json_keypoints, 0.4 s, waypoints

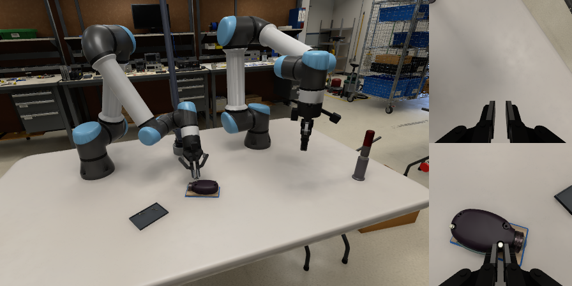R 342 -2 69, 57 -5 -82, -7 -100 2, 6. L 527 357 224, 0 0 -100, 77 -64 0, 14. Camera 1144 -149 581, -87 25 -43, 30 95 -4
{"right": {"points": [273.6, 4.6, 167.1, 343.3, 11.5, 68.7, 341.5, -14.9, 69.2]}, "left": {"points": [526.9, 356.8, 343.8, 540.4, 346.5, 223.8, 514.3, 368.3, 223.8]}}

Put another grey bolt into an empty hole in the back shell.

{"right": {"points": [273.6, 4.6, 161.0, 343.3, 11.4, 62.6, 341.5, -14.9, 63.1]}, "left": {"points": [526.9, 356.9, 343.8, 540.4, 346.5, 223.8, 514.3, 368.3, 223.8]}}
